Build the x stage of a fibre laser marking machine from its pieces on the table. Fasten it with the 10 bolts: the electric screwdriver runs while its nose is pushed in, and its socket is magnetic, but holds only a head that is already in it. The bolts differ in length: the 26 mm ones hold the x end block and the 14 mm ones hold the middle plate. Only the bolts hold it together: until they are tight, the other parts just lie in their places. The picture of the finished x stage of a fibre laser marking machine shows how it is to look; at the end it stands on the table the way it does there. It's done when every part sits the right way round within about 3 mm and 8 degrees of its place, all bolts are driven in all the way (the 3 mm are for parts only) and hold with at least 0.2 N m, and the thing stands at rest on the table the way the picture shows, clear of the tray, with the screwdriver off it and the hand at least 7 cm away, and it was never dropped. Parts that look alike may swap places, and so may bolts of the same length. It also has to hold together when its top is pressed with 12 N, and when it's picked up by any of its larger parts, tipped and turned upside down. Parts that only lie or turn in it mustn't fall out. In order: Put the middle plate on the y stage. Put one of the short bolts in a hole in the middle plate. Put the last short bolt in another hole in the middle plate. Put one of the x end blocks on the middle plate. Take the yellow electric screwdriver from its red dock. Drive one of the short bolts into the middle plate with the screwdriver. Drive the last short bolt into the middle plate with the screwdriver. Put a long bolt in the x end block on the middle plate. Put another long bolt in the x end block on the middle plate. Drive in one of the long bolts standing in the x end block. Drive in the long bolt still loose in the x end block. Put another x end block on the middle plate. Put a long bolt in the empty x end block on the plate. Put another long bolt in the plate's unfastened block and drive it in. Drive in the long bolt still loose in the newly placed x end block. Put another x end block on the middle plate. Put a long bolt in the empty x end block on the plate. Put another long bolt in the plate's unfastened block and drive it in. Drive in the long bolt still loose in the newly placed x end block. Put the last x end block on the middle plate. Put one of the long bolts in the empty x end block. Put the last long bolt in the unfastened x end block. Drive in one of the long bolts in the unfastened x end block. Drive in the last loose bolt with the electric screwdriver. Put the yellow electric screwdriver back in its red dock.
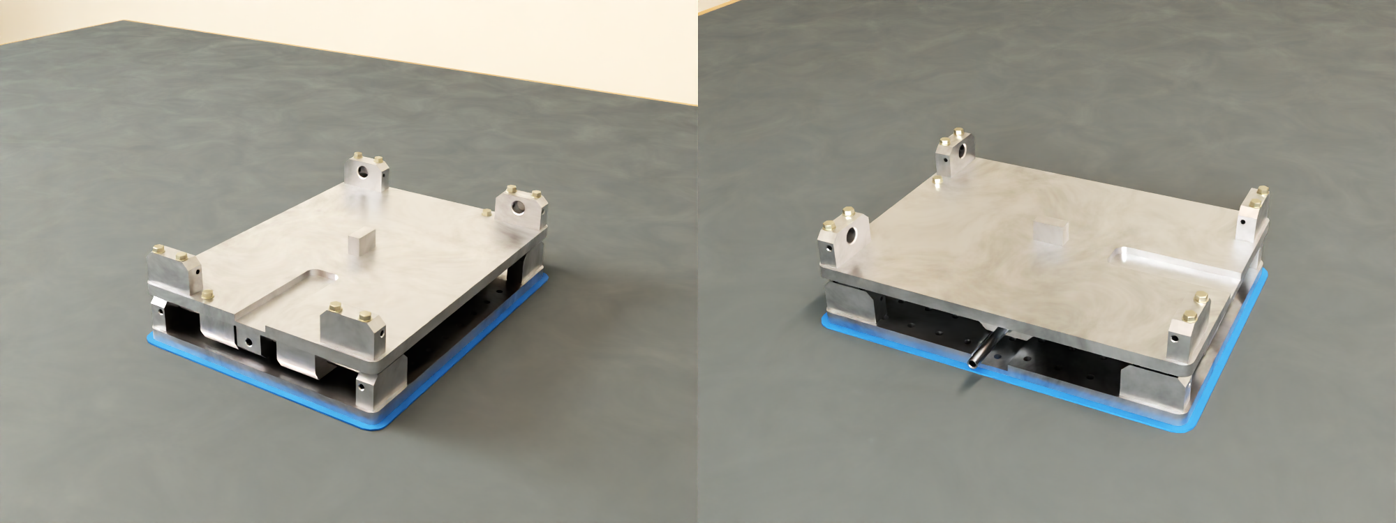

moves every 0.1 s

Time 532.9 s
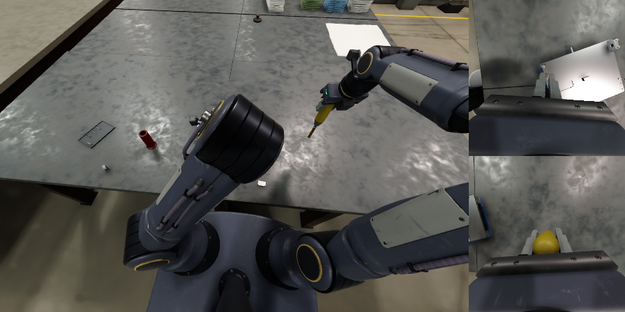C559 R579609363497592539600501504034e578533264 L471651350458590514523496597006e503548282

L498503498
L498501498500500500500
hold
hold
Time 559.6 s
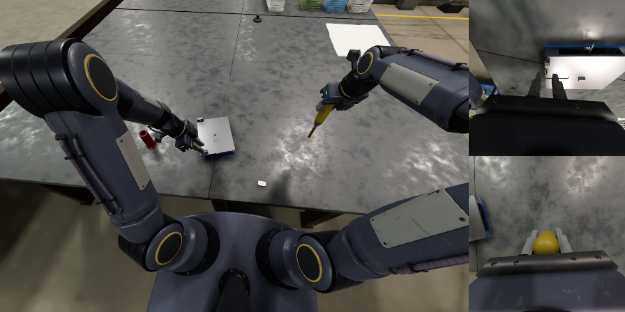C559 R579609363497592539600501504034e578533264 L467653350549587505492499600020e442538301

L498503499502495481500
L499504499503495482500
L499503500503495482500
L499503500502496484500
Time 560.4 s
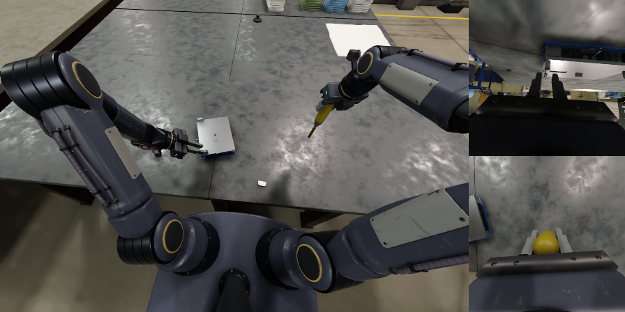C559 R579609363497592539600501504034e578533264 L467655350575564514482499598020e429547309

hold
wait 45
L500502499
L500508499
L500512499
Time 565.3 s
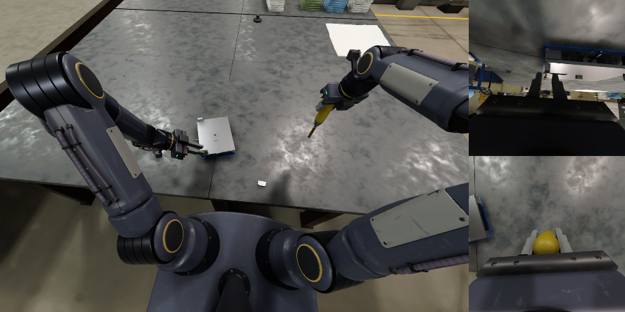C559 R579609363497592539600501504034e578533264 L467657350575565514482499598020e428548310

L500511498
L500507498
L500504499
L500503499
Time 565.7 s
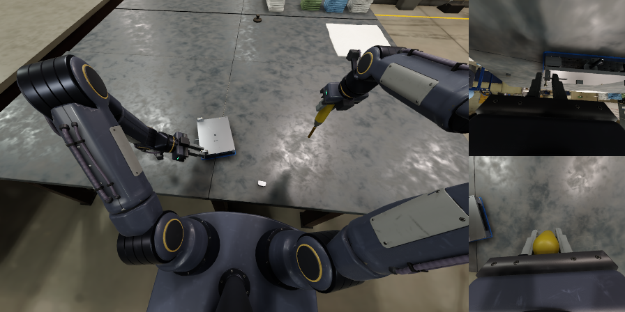C559 R579609363497592539600501504034e578533264 L467661350575564514482499598020e428550313

hold
hold
L500499499500500500480
hold
hold
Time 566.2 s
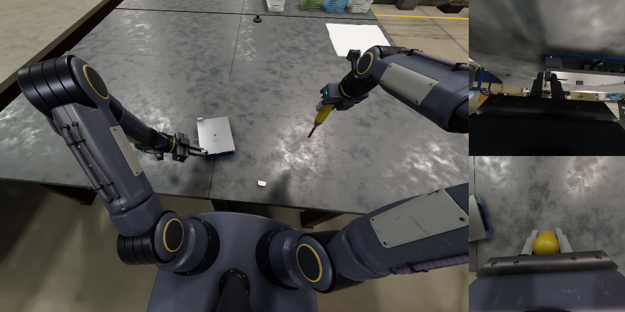C559 R579609363497592539600501504034e578533264 L467661350575564514482499598010e428550313

hold
hold
hold
hold
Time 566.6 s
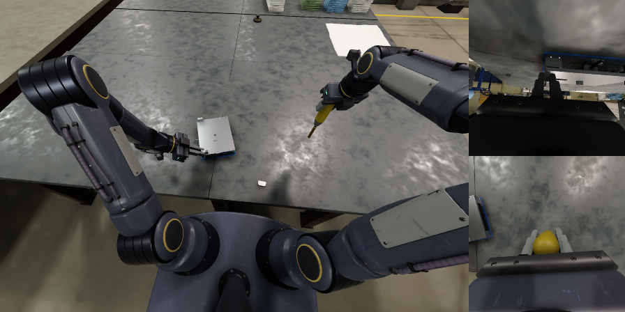C559 R579609363497592539600501504034e578533264 L467661350575564514482499598010e428550313

hold
hold
hold
hold
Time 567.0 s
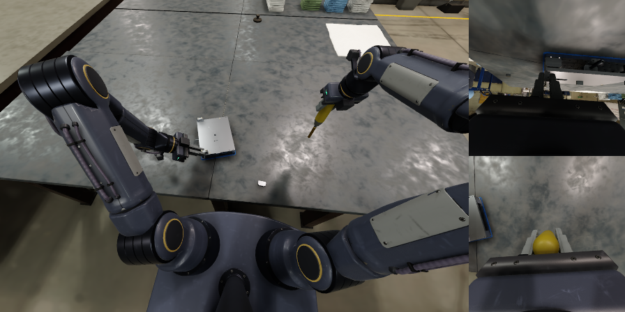C559 R579609363497592539600501504034e578533264 L467661350575564514482499598010e428550313

hold
hold
hold
hold
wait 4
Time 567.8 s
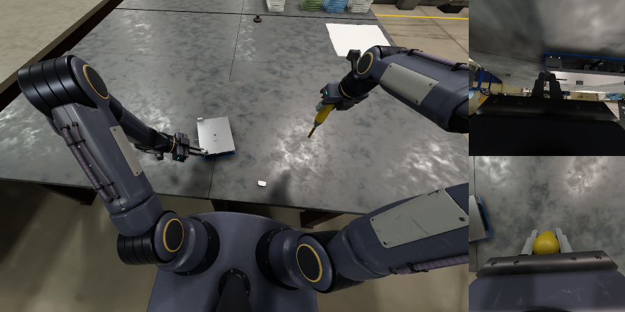C559 R579609363497592539600501504034e578533264 L467661350575564514482499598010e428550313

hold
hold
hold
hold
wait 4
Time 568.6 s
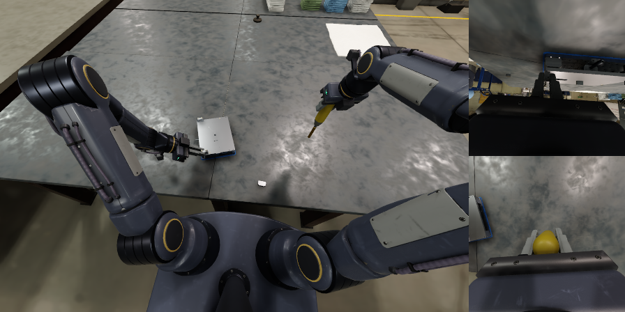C559 R579609363497592539600501504034e578533264 L467661350575564514482499598010e428550313

hold
hold
hold
hold
hold
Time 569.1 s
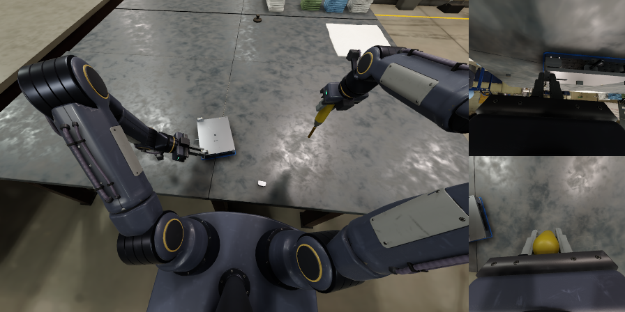C559 R579609363497592539600501504034e578533264 L467661350575564514482499598010e428550313

hold
hold
hold
hold
hold
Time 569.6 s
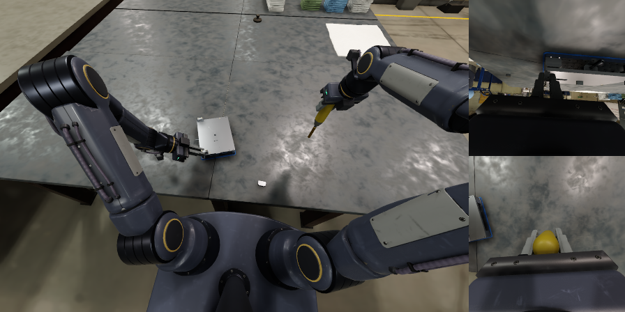C559 R579609363497592539600501504034e578533264 L467661350575564514482499598010e428550313

hold
hold
hold
hold
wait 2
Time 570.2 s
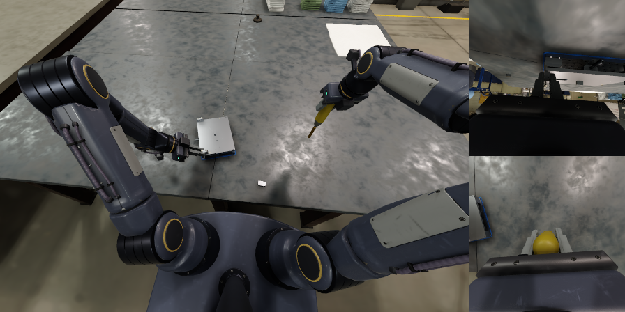C559 R579609363497592539600501504034e578533264 L467661350575564514482499598010e428550313

hold
hold
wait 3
L499499500
hold
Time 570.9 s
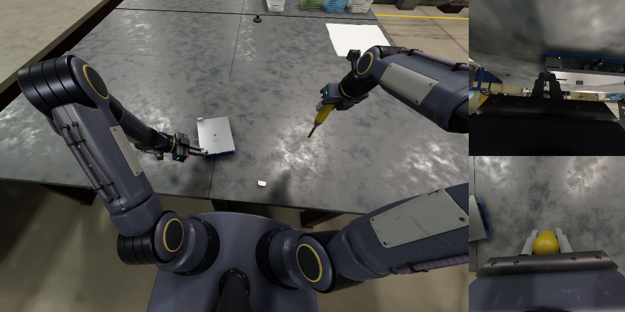C559 R579609363497592539600501504034e578533264 L467661350575564514482499598010e428550313

hold
hold
hold
hold
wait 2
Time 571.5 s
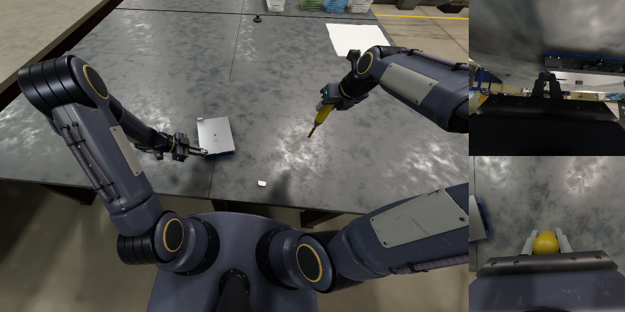C559 R579609363497592539600501504034e578533264 L467661350575564514482499598010e428550313

hold
hold
hold
hold
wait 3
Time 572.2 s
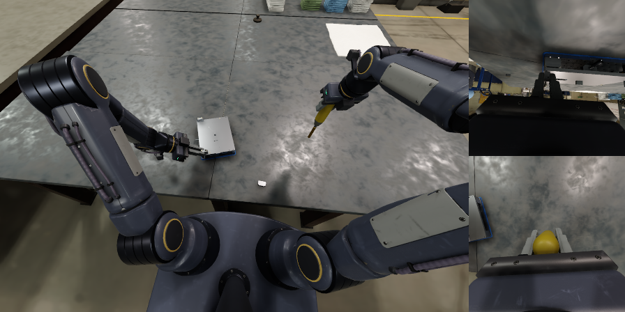C559 R579609363497592539600501504034e578533264 L467661350575564514482499598010e428550313

hold
hold
hold
hold
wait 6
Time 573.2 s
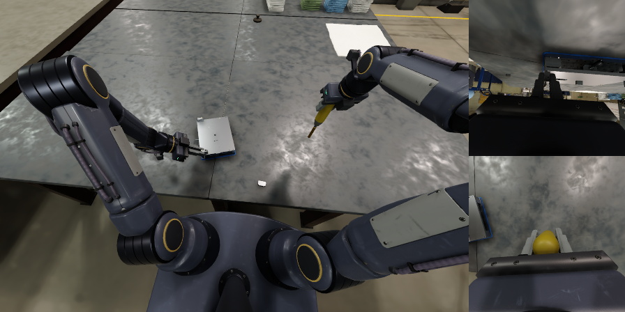C559 R579609363497592539600501504034e578533264 L467661350575564514482499598010e428550313

hold
hold
hold
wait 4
R496499498500499500500
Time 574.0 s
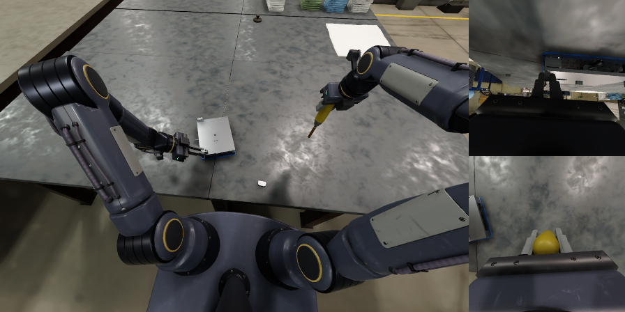C559 R579609363497592539600501504034e578533264 L467661350575564514482499598010e428550313

R487499497500497500500
R475499496500495500500
R464498495500494500500
R456498494500493500500
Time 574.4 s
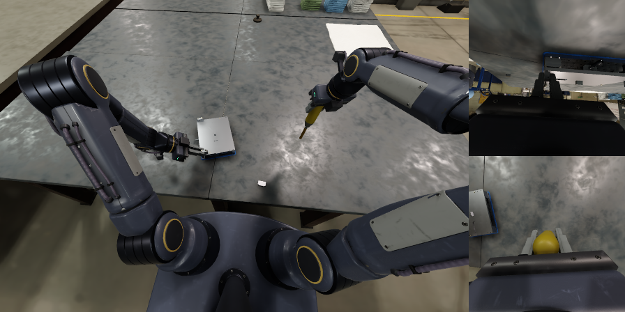C559 R570610362495592538599501510034e577532264 L467661350575564514482499598010e428550313

R451498493501492500500
R449499493500492500500
R446499493500492500500
R446500494500492500500
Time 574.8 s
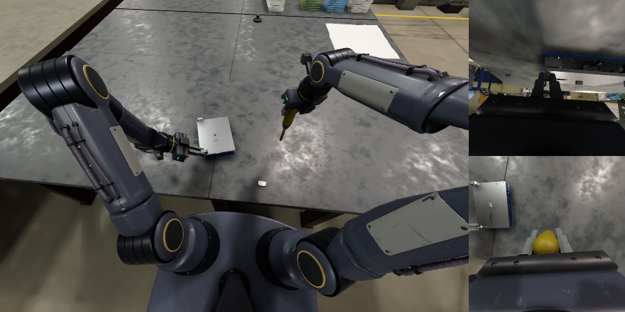C559 R546610359491592537597500523034e574532265 L467661350575564514482499598010e428550313

R448500495500493501500
R447500496500492501500
R447500495501492500500
R446499494501492500500
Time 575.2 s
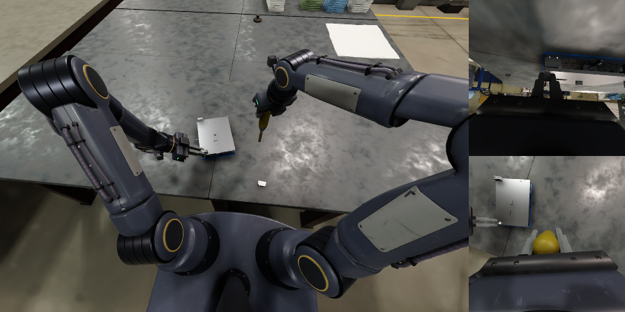C559 R523611358487592537594500534034e569532270 L467661350575564514482499598010e428550313

R446499493500492500500
R445499493500492500500
R446499493500492500500
R447500492500492501500
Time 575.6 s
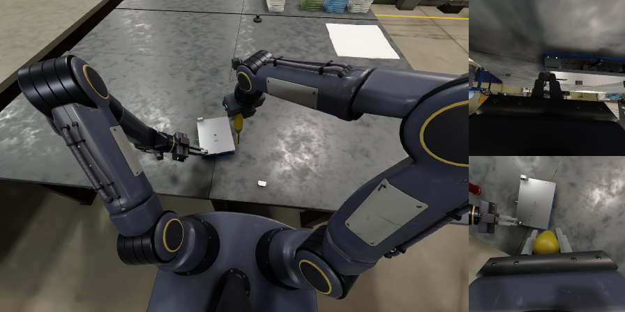C559 R500611356483592534590500545034e560532277 L467661350575564514482499598010e428550313

R448502492501493501500
R446502493501493501500
R447502495500492500500
R453503495500492500500
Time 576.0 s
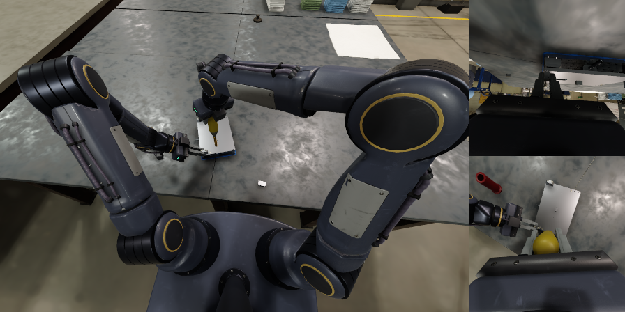C559 R478613354479592532584500554034e548535284 L467661350575564514482499598010e428550313

R462505495500492501500
R474506495501492501500
R488506497501493500500
R497505498500494500500
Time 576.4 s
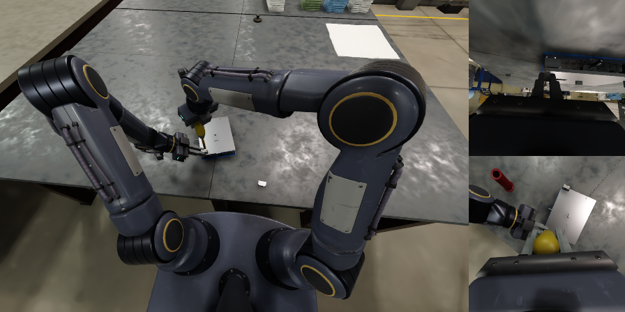C559 R468616352475592531578500563034e541538288 L467661350575564514482499598010e428550313

R502504499
R502501499
R501499499
hold
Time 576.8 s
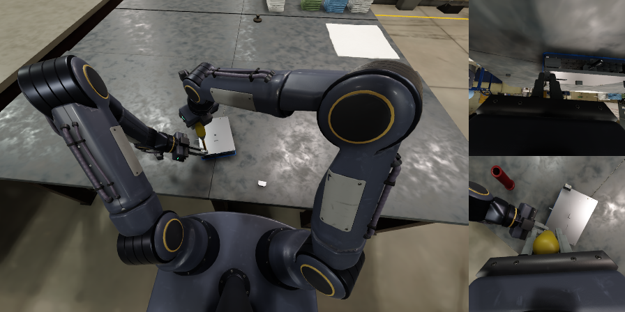C559 R468617353474592530577500564034e541538289 L467661350575564514482499598010e428550313

hold
hold
hold
hold
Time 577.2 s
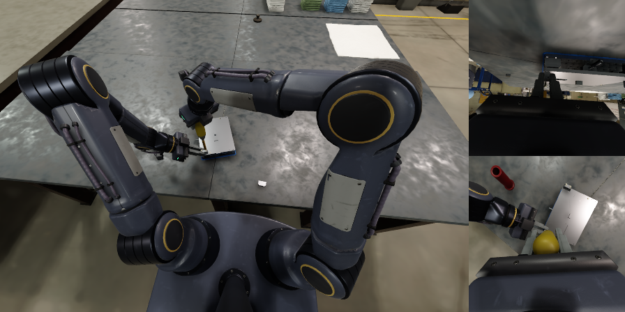C559 R468617353475592530577500564034e541538289 L467661350575564514482499598010e428550313

hold
hold
hold
hold
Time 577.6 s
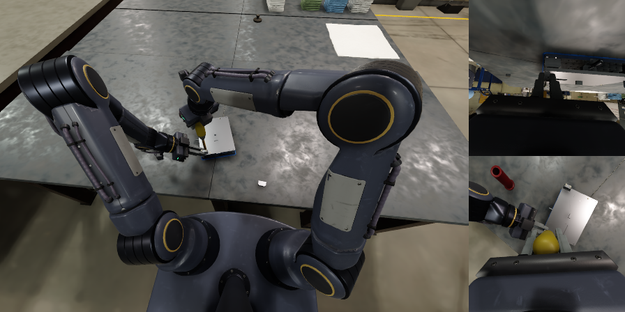C559 R468617353475592530577500564034e541538289 L467661350575564514482499598010e428550313

hold
hold
hold
hold
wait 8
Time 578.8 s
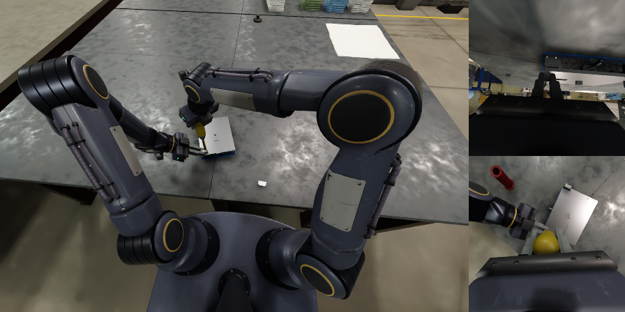C559 R468617353475592530577500564034e541538289 L467661350575564514482499598010e428550313

hold
hold
hold
hold
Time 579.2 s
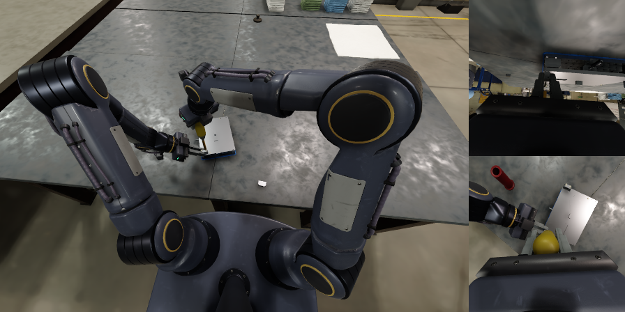C559 R468617353475592530577500564034e541538289 L467661350575564514482499598010e428550313

hold
hold
hold
hold
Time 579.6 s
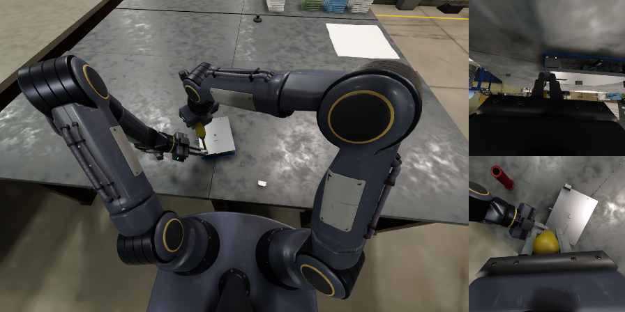C559 R468617353475592530577500564034e541538289 L467661350575564514482499598010e428550313

hold
hold
hold
hold
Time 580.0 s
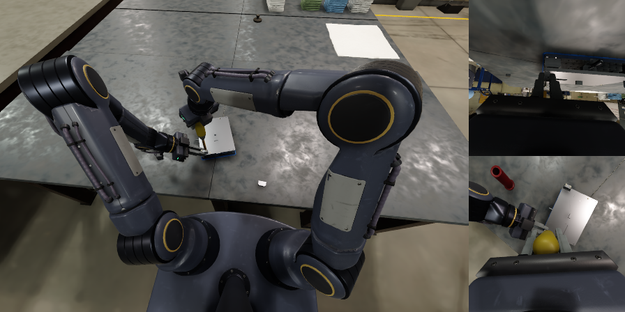C559 R468617353475592530577500564034e541538289 L467661350575564514482499598010e428550313

hold
hold
hold
hold
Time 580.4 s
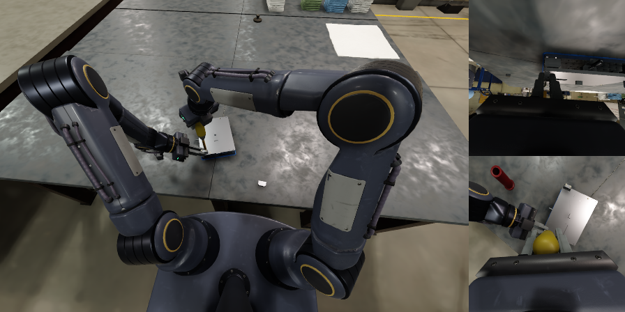C559 R468617353475592530577500564034e541538289 L467661350575564514482499598010e428550313

hold
hold
hold
hold
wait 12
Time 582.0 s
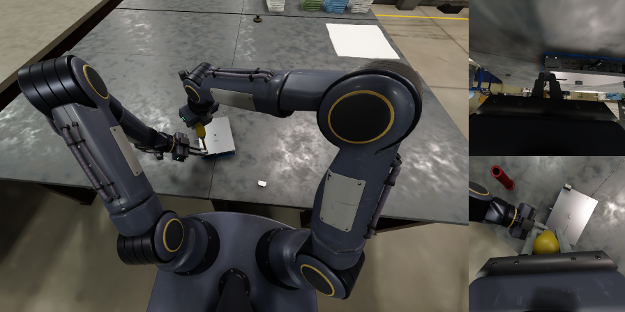C559 R468617353475592530577500564034e541538289 L467661350575564514482499598010e428550313

hold
hold
hold
hold
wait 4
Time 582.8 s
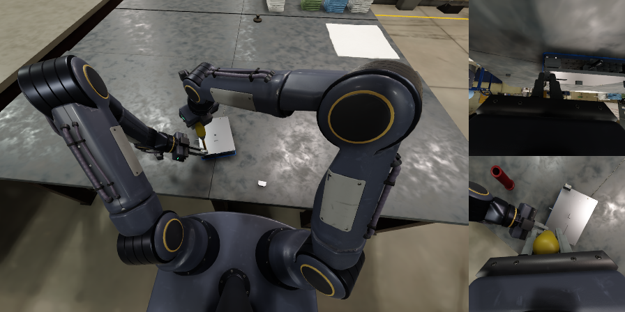C559 R468617353475592530577500564034e541538289 L467661350575564514482499598010e428550313

hold
hold
R501499499
R501503499
R501508500
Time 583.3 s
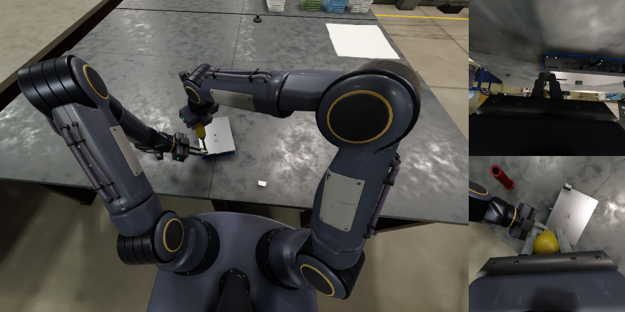C559 R468618353474592530577500564034e541538289 L467661350575564514482499598010e428550313

R501510500
R501510499
R501509498501499500500
R501507499
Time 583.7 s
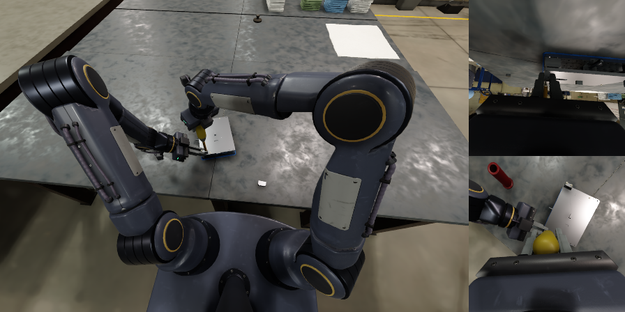C559 R468621353474592530576500565034e541539290 L467661350575564514482499598010e428550313

R501506499500500500500
hold
hold
hold
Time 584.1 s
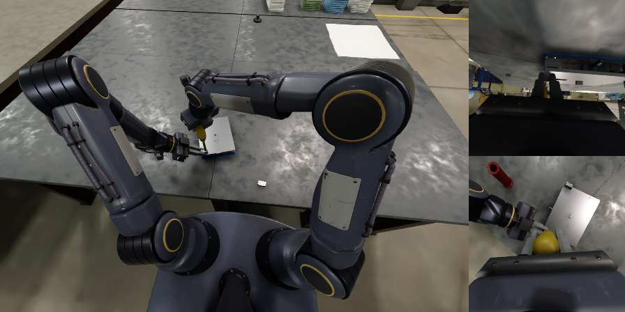C559 R468621353474592530576500565034e540539290 L467661350575564514482499598010e428551313

hold
hold
hold
hold
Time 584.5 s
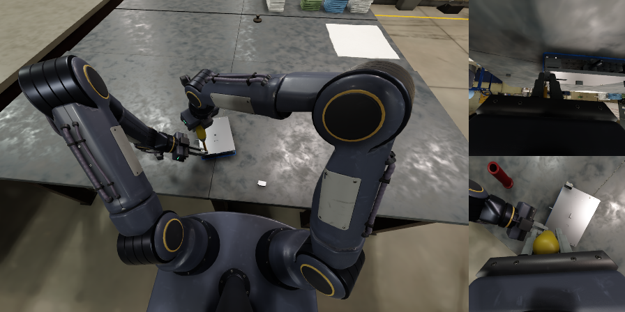C559 R468621353474592530576500565034e540539290 L467661350575564514482499598010e428551313

hold
hold
hold
R501506500
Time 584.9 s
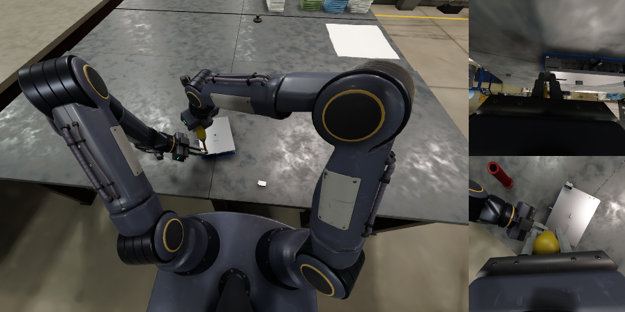C559 R468621353474592530576500565034e540539290 L467661350575564514482499598010e428550313

hold
hold
hold
hold
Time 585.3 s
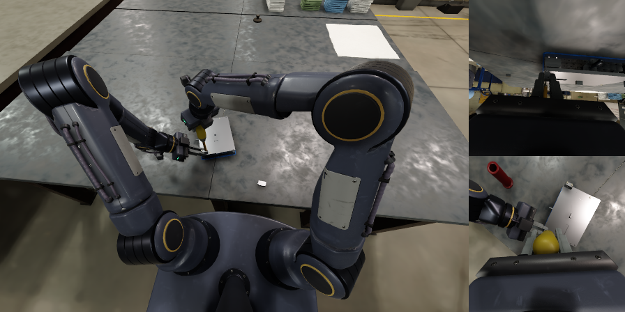C559 R468621353474592530576501565034e540539290 L467661350575564514482499598010e428551313

R501506499
hold
hold
hold
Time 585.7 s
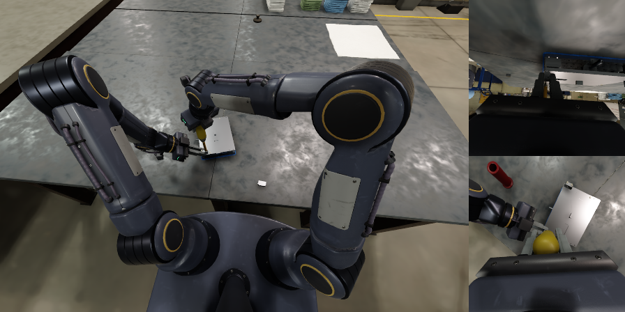C559 R468622353474592530576500565034e540539290 L467661350575564514482499598010e428551313

hold
hold
hold
hold
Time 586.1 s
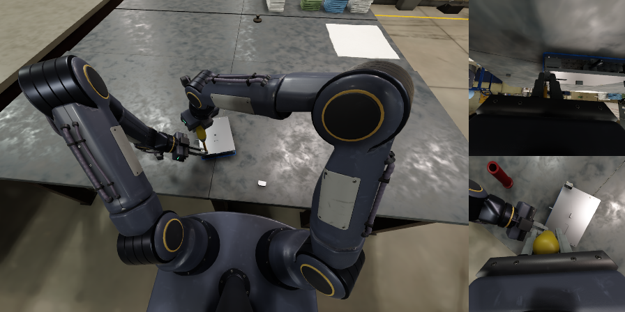C559 R468622353474592530576500565034e540539290 L467661350575564514482499598010e428550313

R501506499
hold
hold
R501506500
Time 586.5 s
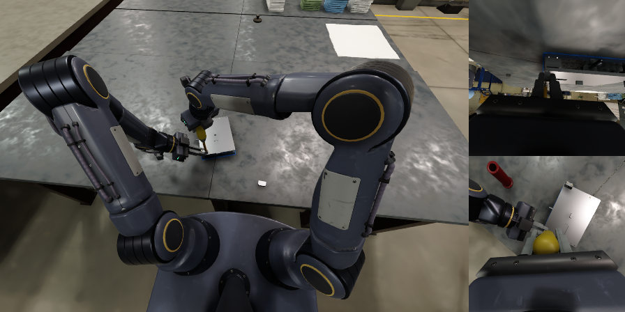C559 R468622353474592530576500565034e540539290 L467661350575564514482499598010e428550313

hold
hold
hold
hold
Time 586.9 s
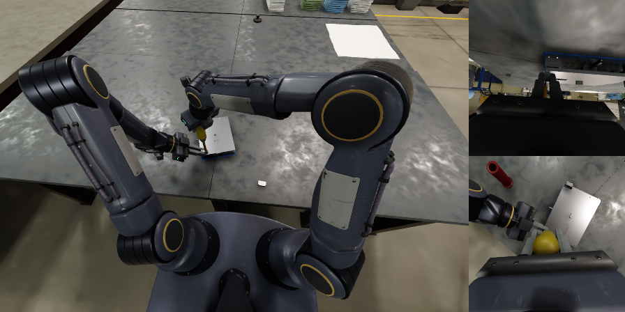C559 R468622353474592530576500565034e540539291 L467661350575564514482499598010e428550313

hold
R501506499
hold
hold
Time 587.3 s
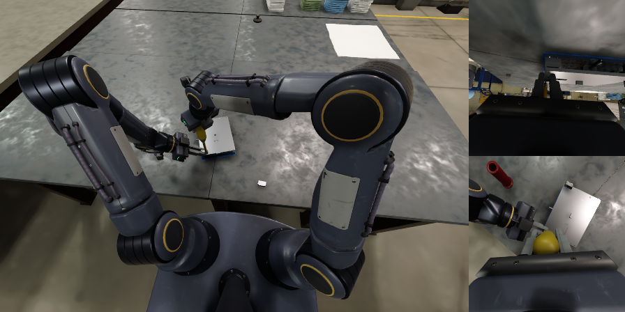C559 R468622353474592530576500565034e540539290 L467661350575564514482499598010e428550313

hold
hold
hold
R501506500
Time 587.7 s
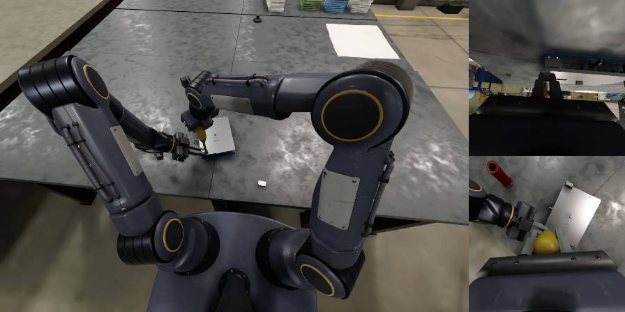C559 R468622353474592530576500565034e540539290 L467661350575564514482499598010e428550313

hold
hold
hold
R501506499
